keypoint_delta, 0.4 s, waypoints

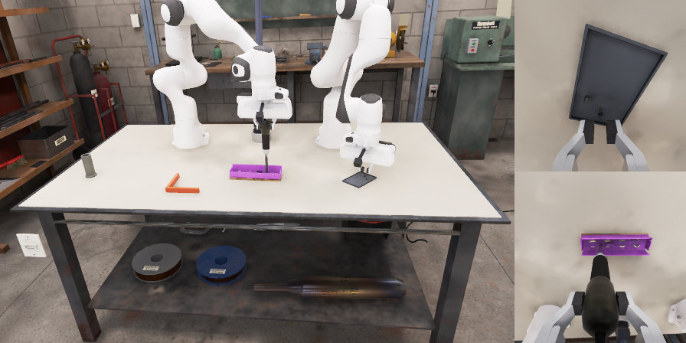R 7 454 1344, -1 100 -1, -98 -1 20, 35. L 386 638 1311, 0 100 0, -83 0 55, 14. Camera 674, -2 43 90, 100 5 0

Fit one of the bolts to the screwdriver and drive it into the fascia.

R556506491423499513491492499 L500500500
